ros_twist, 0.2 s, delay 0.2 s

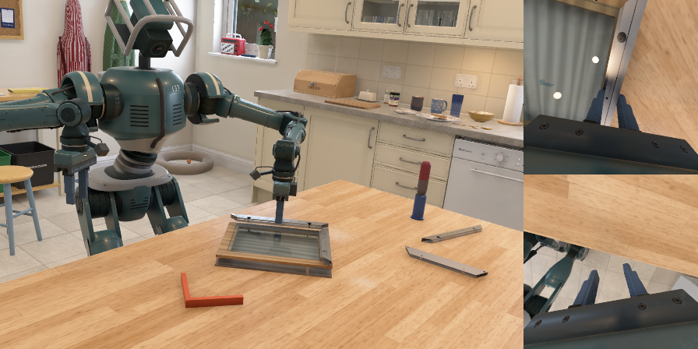R 341 -328 182, 0 0 -100, 62 -78 0, 44. L 466 235 67, 0 -1 -100, -73 69 0, 23. Base. Camera 1543 -730 614, -74 61 -28, 62 78 7

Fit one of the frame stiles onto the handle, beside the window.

right_twist: {linear: {x: 0.000, y: 0.000, z: 0.000}, angular: {x: 0.00, y: 0.00, z: 0.00}}
right_gripper: {position: 0.044}
left_twist: {linear: {x: 0.005, y: -0.005, z: -0.017}, angular: {x: 0.00, y: 0.00, z: 0.00}}
left_gripper: {position: 0.000}
cmd_vel: {linear: {x: 0.000, y: 0.000}, angular: {z: 0.00}}
